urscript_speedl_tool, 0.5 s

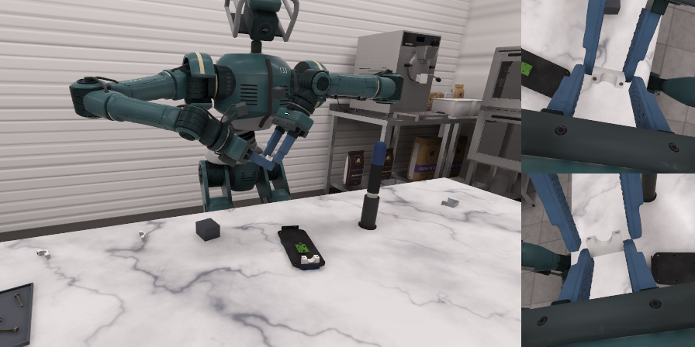R 19 204 721, 79 50 35, 41 0 -91, 34. L 38 185 729, -46 86 -20, -40 0 91, 50. Base. Camera 373, 1 31 95, 100 -4 0

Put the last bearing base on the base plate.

speedl(in_tool([0.000, 0.000, 0.000, 0.00, 0.00, 0.00]), a=5) # right
rq_move(255) # right
speedl(in_tool([0.001, 0.000, 0.000, 0.00, 0.00, 0.00]), a=5) # left
rq_move(255) # left
set_base([0.000, 0.000, 0.000])
